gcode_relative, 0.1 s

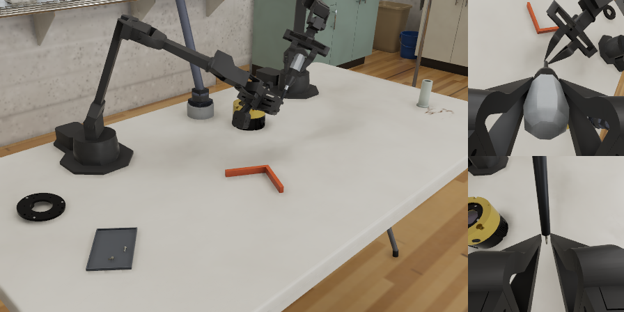R 366 -16 123, -2 73 -68, 100 3 0, 12. L 362 81 243, 3 -58 -82, -78 -53 34, 33. Camera 1310 -1138 703, -63 63 -45, 70 71 2

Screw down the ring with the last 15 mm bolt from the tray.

T1 G91 G1 X-0.4 Y-0.2 Z-0.6 A0.0 B0.0 C0.0 S16.9
T2 G91 G1 X0.0 Y0.0 Z0.0 A0.0 B0.0 C0.0 S28.7
